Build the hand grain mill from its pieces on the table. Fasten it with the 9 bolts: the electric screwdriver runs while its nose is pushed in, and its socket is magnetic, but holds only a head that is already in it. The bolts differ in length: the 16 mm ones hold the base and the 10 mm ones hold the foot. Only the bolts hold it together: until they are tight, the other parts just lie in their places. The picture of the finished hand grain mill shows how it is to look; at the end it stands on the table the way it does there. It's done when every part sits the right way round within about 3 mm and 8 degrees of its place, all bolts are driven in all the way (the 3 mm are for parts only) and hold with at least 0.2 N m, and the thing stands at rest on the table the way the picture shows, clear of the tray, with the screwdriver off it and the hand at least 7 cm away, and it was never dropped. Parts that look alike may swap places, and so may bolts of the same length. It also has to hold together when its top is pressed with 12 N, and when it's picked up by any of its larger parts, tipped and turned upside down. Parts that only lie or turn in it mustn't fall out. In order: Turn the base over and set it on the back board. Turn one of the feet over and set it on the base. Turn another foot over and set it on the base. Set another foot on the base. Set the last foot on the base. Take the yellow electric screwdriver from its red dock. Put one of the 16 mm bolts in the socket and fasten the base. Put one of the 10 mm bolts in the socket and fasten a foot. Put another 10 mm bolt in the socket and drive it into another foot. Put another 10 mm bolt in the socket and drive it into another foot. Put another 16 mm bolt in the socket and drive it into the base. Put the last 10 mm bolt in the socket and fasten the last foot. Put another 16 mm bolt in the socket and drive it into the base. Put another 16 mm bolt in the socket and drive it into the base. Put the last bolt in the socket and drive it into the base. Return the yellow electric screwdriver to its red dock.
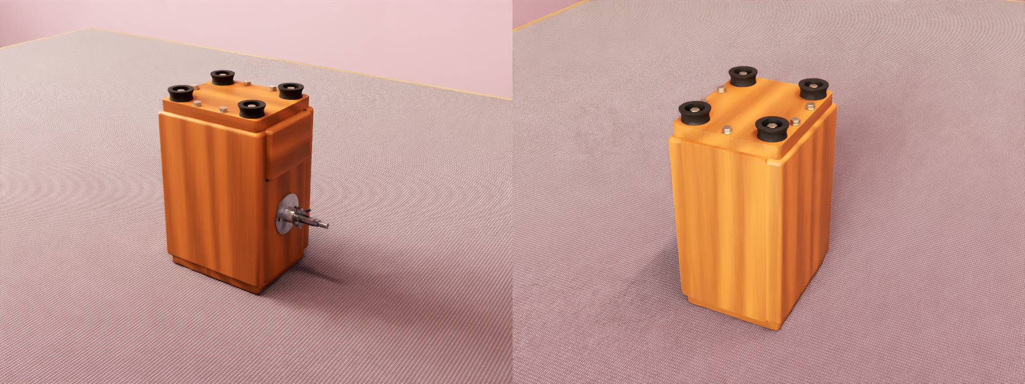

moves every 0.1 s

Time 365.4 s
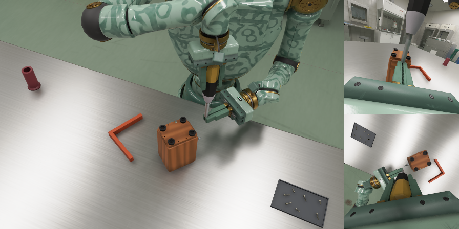C551 R526661405502599487403499476034e456626429 L525695405410504457457501590002e609716489

R500499501 L500498500
R500498501
R500497501
R500497501
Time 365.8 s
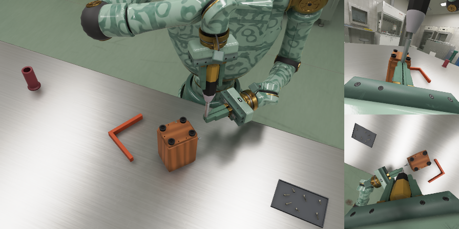C551 R526660405502599487403499476034e456625429 L525695405410501457457501590001e610716489

hold
hold
hold
hold
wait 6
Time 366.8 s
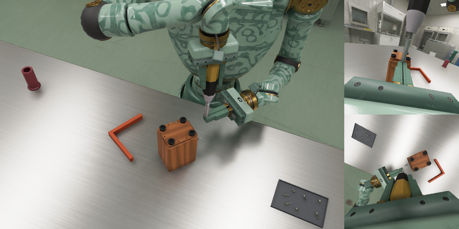C551 R526660405502599487403499476034e456625429 L525695405410501457457501590001e610716489

hold
hold
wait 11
R501498501501500500500
hold
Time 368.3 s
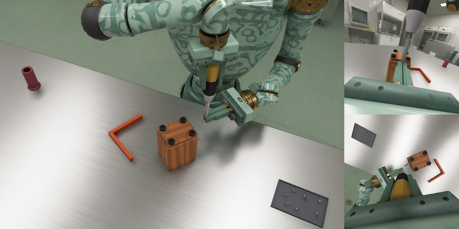C551 R526660405502599488403499476034e456625429 L525695405410501457457501590001e610716489

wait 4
R500498501
hold
hold
hold
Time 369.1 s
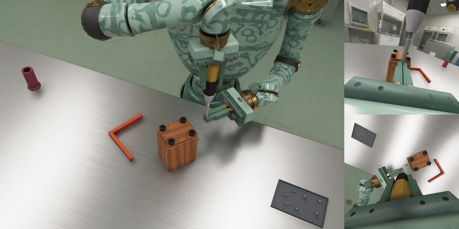C551 R526660405502599488403499476034e456625429 L525695405410501457457501590001e610716489

hold
hold
hold
hold
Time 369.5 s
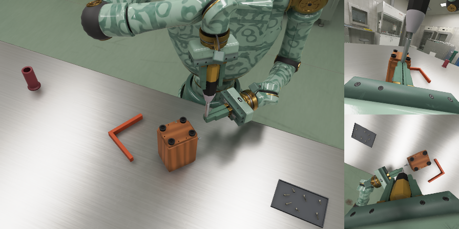C551 R526660405502599488403499476034e456625429 L525695405410501457457501590001e610716489

hold
hold
hold
hold
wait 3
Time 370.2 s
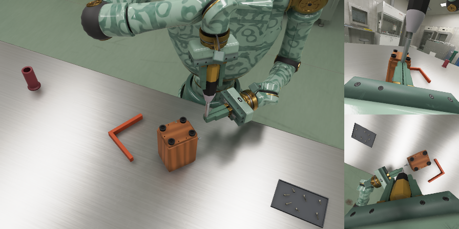C551 R526660405502599488403499476034e456625429 L525695405410501457457501590001e610716489

L500500500500500500514
L500500500500500500510
hold
L500499501
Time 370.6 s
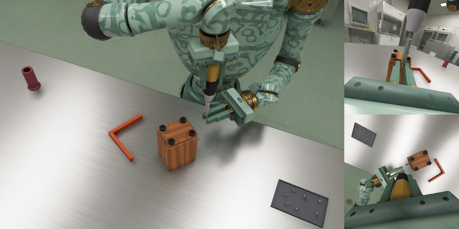C551 R526660405502599488403499476034e456625429 L525695405410501457457501590011e610716489

hold
R499497500
R494495499
R487493497
R480492495
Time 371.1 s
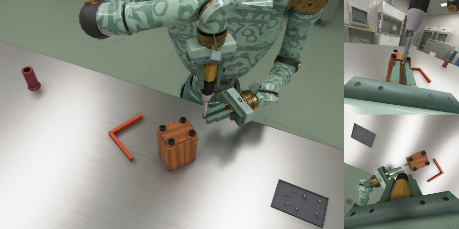C551 R524659404502599488403499476034e454625430 L525695405410501457457501590011e610716489

R474493493e482503508 L499498500501500499500
R471495492 L497495499501500498489
R470497491 L493491497502500495500
R470498491 L488491495503500493500
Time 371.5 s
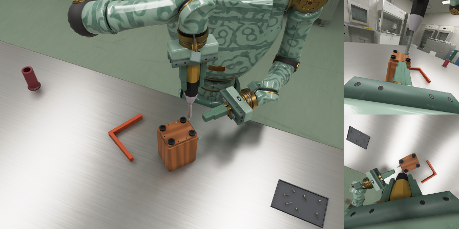C551 R512657401502599488403499476034e446626434 L523693405410505457457500590000e607716487

R470498491 L482491491504499492500
R470498491 L479494489505499491500
R471499491e485509508 L477498489505500491500
R476500491 L479503490504500491500e478498478
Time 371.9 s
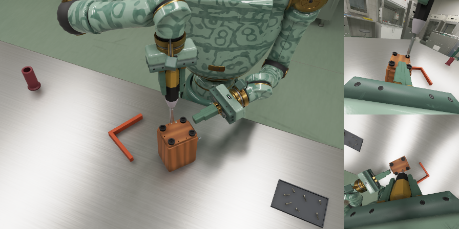C551 R499657397502599488403499476034e439629438 L515691400412518457456500590000e595716480

R484501493 L483506492504500492500e488497481
R491499496 L489506494503500495500e497497486
L495507498501500498500
L499508500
